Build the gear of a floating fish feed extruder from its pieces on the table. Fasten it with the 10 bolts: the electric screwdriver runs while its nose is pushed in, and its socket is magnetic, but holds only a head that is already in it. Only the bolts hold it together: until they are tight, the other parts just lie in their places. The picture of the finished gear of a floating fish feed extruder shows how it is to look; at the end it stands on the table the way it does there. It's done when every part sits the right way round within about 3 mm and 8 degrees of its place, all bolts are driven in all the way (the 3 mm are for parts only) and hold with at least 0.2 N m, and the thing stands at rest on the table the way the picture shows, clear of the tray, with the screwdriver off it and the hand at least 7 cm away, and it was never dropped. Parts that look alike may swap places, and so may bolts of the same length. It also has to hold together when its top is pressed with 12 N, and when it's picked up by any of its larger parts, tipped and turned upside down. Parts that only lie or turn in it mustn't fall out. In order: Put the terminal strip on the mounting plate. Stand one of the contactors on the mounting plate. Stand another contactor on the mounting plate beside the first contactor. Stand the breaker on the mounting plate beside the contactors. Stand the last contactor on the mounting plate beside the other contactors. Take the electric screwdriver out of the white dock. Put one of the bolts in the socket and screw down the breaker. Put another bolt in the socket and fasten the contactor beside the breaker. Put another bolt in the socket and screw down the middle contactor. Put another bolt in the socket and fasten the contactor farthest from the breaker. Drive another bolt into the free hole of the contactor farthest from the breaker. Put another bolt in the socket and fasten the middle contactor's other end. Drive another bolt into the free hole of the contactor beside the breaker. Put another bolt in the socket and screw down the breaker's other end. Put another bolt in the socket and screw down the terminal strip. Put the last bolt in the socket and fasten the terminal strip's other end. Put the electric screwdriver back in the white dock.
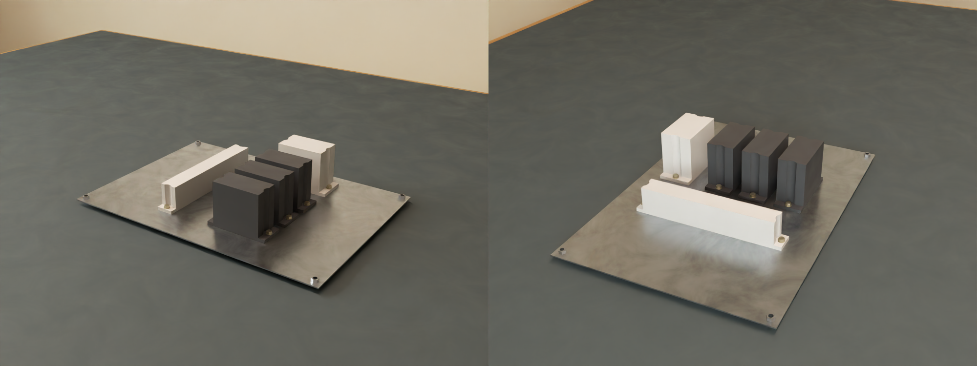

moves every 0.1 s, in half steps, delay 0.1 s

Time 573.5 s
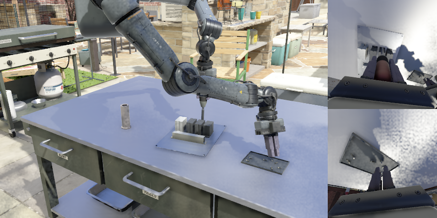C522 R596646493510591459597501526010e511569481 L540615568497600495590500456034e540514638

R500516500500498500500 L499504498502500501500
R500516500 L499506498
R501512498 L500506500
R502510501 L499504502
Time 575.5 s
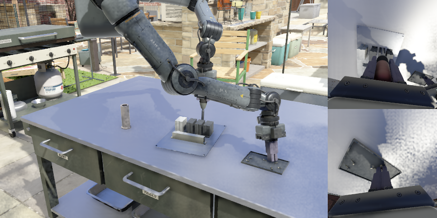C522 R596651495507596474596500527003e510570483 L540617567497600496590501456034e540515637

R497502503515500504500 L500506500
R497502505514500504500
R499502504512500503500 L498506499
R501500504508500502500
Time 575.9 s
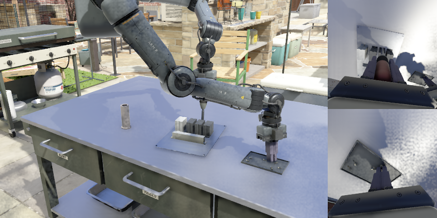C522 R595652496504599485596500527003e509570484 L540617567497600496590501456034e540515636

L500506500
R501502498506500502500
R501504496510500503500e506498493
R501502496512500503500
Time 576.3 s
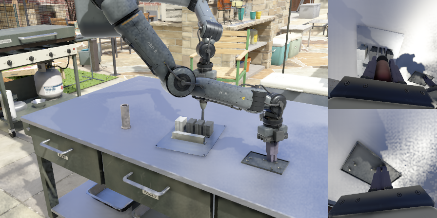C522 R595652496503599490596500527003e510570484 L540617567497600496590501456034e540516636

R499502496512500503495 L500506500
hold
L499506502
L499508502
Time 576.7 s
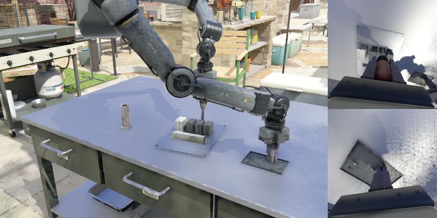C522 R595652496501600495596500527003e510570484 L540617567497600496590501456034e540516636

hold
hold
hold
hold
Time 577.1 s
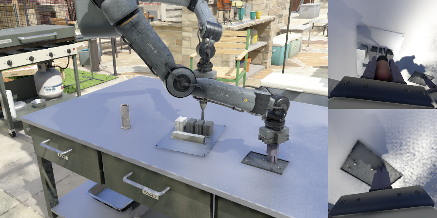C522 R595652496501600495596500527002e510570484 L540617567497600496590501456034e540516637

R500498500
R501486498
R499472498
R499470498
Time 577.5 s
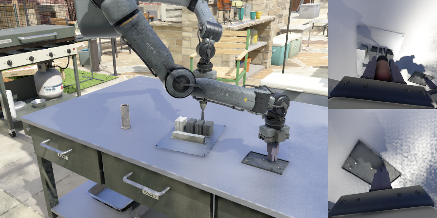C522 R595649495502600495596500527001e508571483 L540617567497600496590501456034e540516637

R498472499
R499468502500496500500
R498466501502490501500
R492474500503474497500
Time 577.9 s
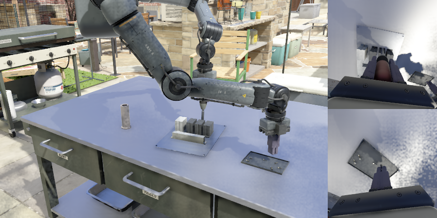C522 R595642496502600495595500530001e506572483 L540617567497600496590501456034e540516637

R485484500506458491500
R487494501504470493500
hold
hold
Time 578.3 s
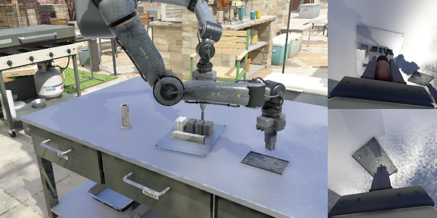C522 R593640496507600499587495549001e501575482 L540617567498600496590500457034e540516637

hold
R498500499
hold
R498500499502494501500
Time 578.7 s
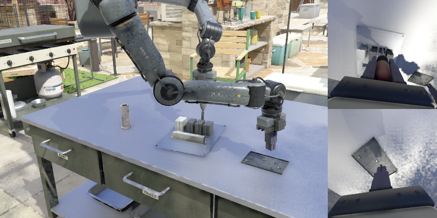C522 R593640496507600499587495549001e501575482 L540617567497600496590501456034e540516637

R490500499503470495500
R479500501504450486500
R473500501504442485500
R475498502502440484500
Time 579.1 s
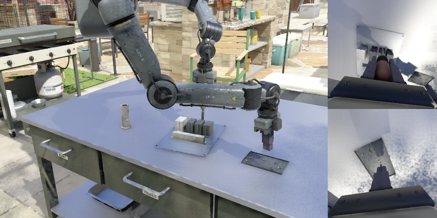C522 R589640496514599505566487574001e494579481 L540617567497600496590500456034e540516637

R477496500501440482500
R475496500499442481500e465510476
R475496502497442481500
R477496500497442479500
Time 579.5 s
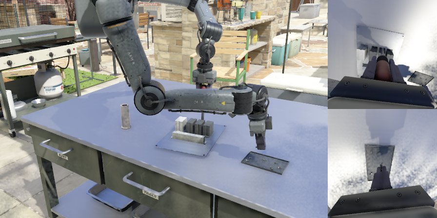C522 R584639496525596512524482595001e485581475 L540617567497600496590501456034e540516637

R477496500495444478500
R475498500494444478500
R475498500492444475500
R477498500491446473500
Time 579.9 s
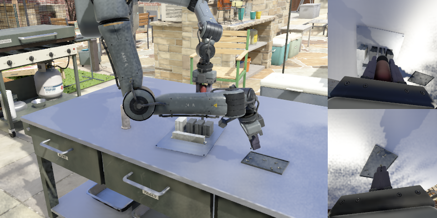C522 R578638496535591521478487597001e477582464 L540617567497600496590501456034e540516637

R477498502489446472500
R474496504489446472500
R475496502487448472500
R475496500485450469500
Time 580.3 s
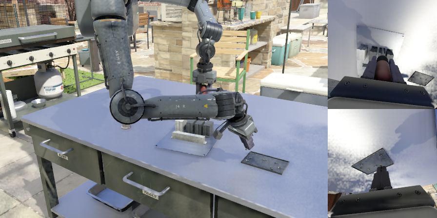C522 R573637496544585529439505579001e469579450 L540617567497600496590501456034e540516637

R475496500484450467500
R475496500482452466500
R475494500480452466500
R475492502481454464500
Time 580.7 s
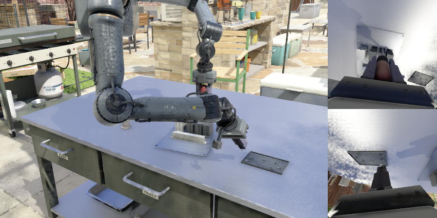C522 R567636496552577536419532549001e462573438 L540617567497600496590501456034e540516637

R475494502479456463500
R475496500477456463500
R478494498477458463500
R476494496475460460500
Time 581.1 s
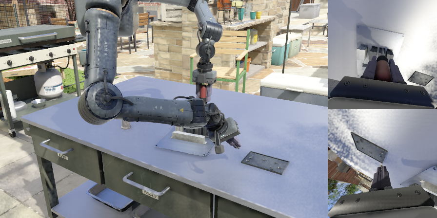C522 R562635496560568542422561513001e457567430 L540617567497600496590501456034e540516637

R475494500473460460500
R474494504473462460500
R475494502474464458500
R473496499472464457500
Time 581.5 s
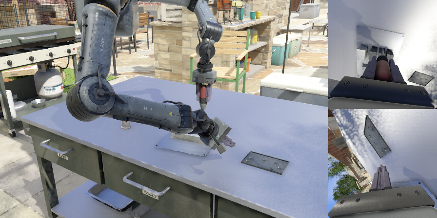C522 R556633497566557548446581478001e453562425 L540617567497600496590501456034e540516637

R473496499470466457500
R476494498471470455500
R476494498469472454500
R475494500469472454500
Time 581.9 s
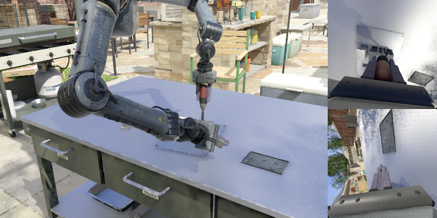C522 R550632496571546553484584449001e450559421 L540617567497600496590501456034e540516637

R477492502469474454500
R475492502467476454500
R473494501465478453500
R475494500465480452500
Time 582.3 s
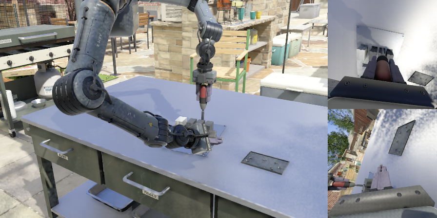C522 R545630497575534557523567429001e448557420 L540617567497600496590501456034e540516637

R475494500467482452500
R473494501465484452500
R473496501465486452500
R475496500465486452500
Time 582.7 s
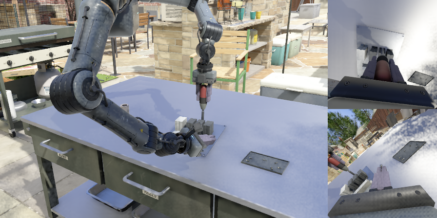C522 R539629497578521559552532421001e447558421 L540617567497600496590501456034e540516637

R475496500464488449500
R479494503465492452500
R492496514469494459500
R510496523476496467500
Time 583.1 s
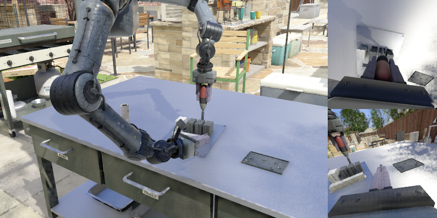C522 R535628498579508561562490422001e447560423 L540617567497600496590500456034e540516637

R524496527489498480500
R523498521
R514500510498500499500
hold
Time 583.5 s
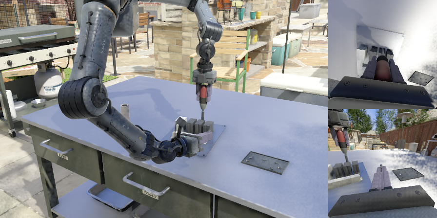C522 R539628502579505561561479423001e449563426 L540617567497600496590501456034e540516637

R500500500
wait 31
L502502501
L500490500
L499478502
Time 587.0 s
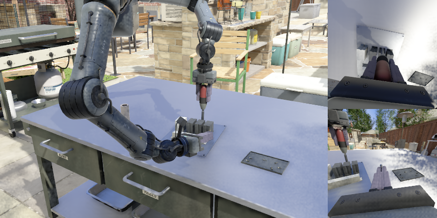C522 R539628502579505561561479424001e450563426 L540617567497600496590501456034e540515637

L501464502
L503452503
L501438502
L500428494498506499500
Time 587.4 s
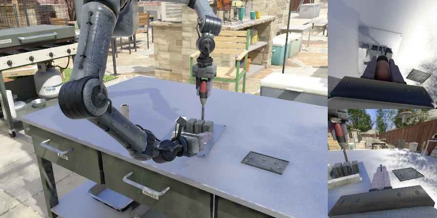C522 R539628502579505561561479424001e450563426 L540608568498600496590500456034e540510639

L499430467494522498500e510456484
Re493502502 L496442435493534496500
L491454415489542495500
L490462404487546493500
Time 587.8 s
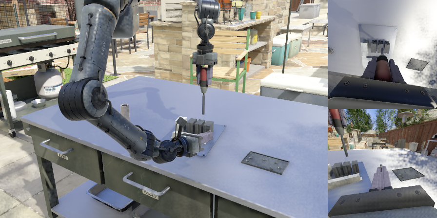C522 R539628502579505561561480423001e449563426 L539594558499600492580496440034e544501632

L489466402487546493500
L492460399488546491500
L494460403489546489500
L493464409489544489500
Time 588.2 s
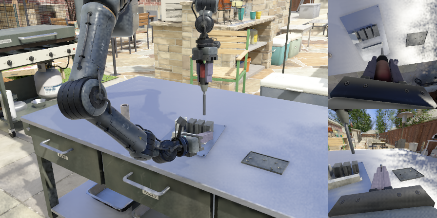C522 R539628502579505561561479423001e449563426 L537586536501599483553485416034e547498616

L493478416489538489500e505486441
Re500500500 L496496431492530492500
L499516458495518495500
L498524483
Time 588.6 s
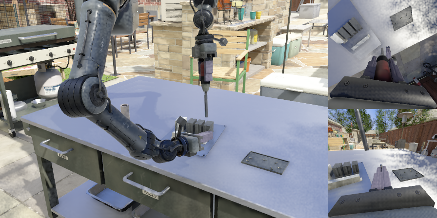C522 R539628502579505561561479424001e449564426 L536584519502597476528476407034e548498605

L499512496
hold
hold
hold
hold
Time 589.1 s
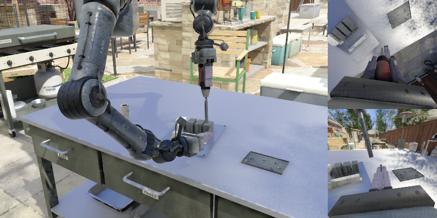C522 R539628502579505561561479424001e449563426 L536586518503597475527476407034e548500605

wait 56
L503498495
L506502485
L508504477
L509508475e498500475
L508510479
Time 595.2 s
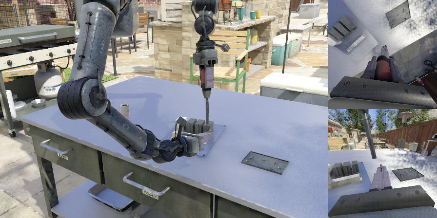C522 R539628502579505561561479423001e449563426 L537587515502597475527476407034e548500601

L506512487
L503512495
L499508496
L497506495
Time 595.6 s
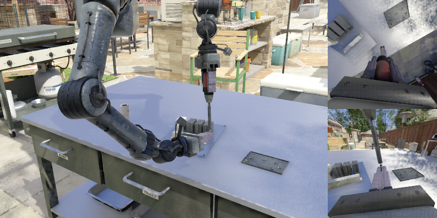C522 R539628502579505561561479424001e449563426 L538590512503597475527476407034e547502598

L497504495
R500498500499500504500 L499502498
R498498499493502511500 L500502500
R498498499487506517500
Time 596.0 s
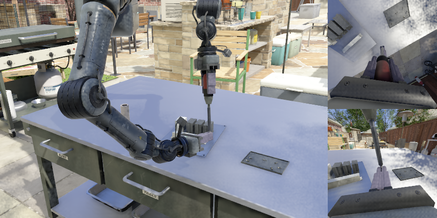C522 R539628502579508561561480424001e449562424 L538591511503597475527476407034e547502598

R497498497482506522500
R495496497481506524500 L500500500
R495496495481506524500
R496496499485506517500 L502502501500480506500
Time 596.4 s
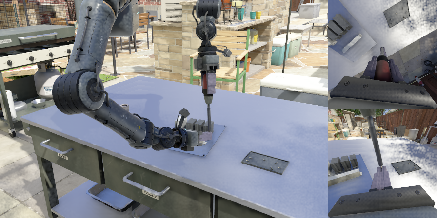C522 R538628501578531554561480423001e449555418 L538591511502597475527475407034e547502598

R498496499494502507500 L502502501500438516500
L502502501498406524500
L502502501499396527500e498532506
L502500501499396527500
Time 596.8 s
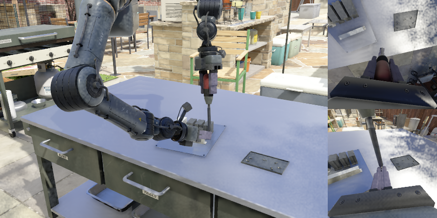C522 R537628501577538551561480423001e449555417 L538591511501597475572482433034e547508599

L500500500499396527500
L500500500499394527500e498508499
L500500500499394527500e500500500
L502500501499422520500
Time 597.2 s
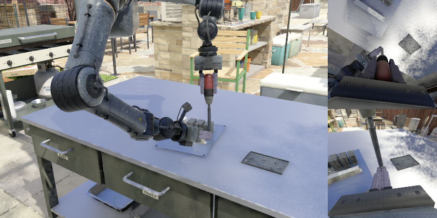C522 R537627501577538551561480423001e449554418 L538590511501597476600501507034e547512600

R498500499 L500502500498480506500
L501500498501514496500
L501500496501514496500
L501498498
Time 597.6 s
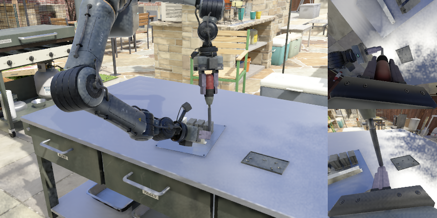C522 R537628501577538552561480423000e449555417 L538591511501597476597505523034e547513599

L500498500500498500500
hold
L500498500
hold
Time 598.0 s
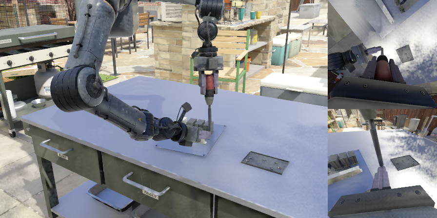C522 R537628501577538552561480423000e449555417 L538591511501597476597505523034e547513599

hold
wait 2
R500500500500500500514
R500500500500500500510
hold
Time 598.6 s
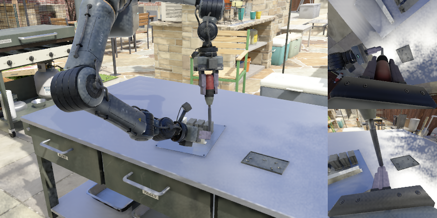C522 R537628501577538552561480423002e449555417 L538591511501597476597505523034e547513599

hold
R498498499
R493496496
R486492490
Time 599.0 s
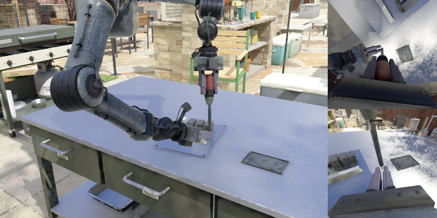C522 R537627501577538552561480423010e449554417 L538591511501597476597505523034e547513599

R485492488
R486494490
R493496496
hold
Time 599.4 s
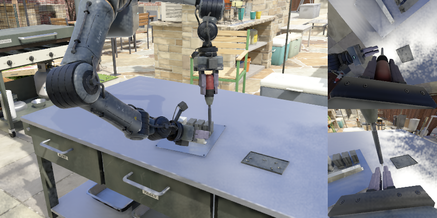C522 R534626499577538552561480423010e448551415 L538591511501597476597505523034e547513599

hold
hold
hold
hold
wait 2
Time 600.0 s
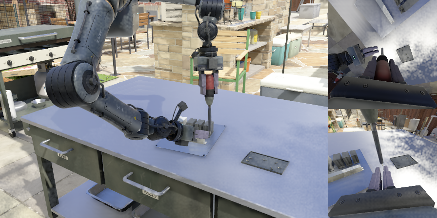C522 R534626499577538552561480423010e448551415 L538591511501597476597505523034e547513599

hold
hold
hold
hold
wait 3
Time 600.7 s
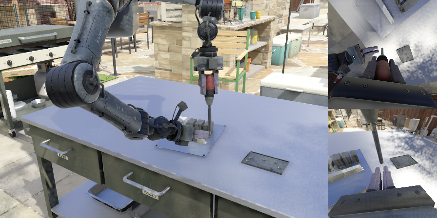C522 R534626499577538552561480423010e448551415 L538591511501597476597505523034e547513599

hold
hold
hold
hold
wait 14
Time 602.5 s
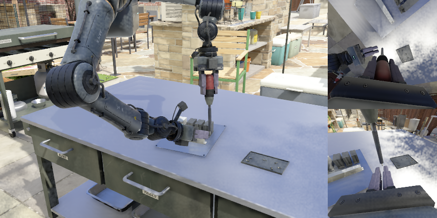C522 R534626499577538552561480423010e448551415 L538591511501597476597505523034e547513599

hold
hold
hold
hold
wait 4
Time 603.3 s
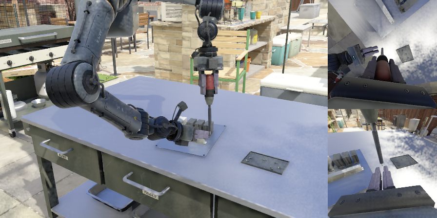C522 R534626499577538552561480423010e448551415 L538591511501597476597505523034e547513599

hold
hold
hold
hold
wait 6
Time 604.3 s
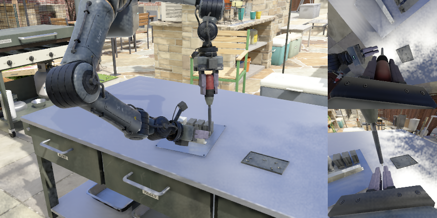C522 R534626499577538552561480423010e448551415 L538591511501597476597505523034e547513599

hold
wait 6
L500496500
L501484504e503476505
R499498498 L501470511500502500500e505456512
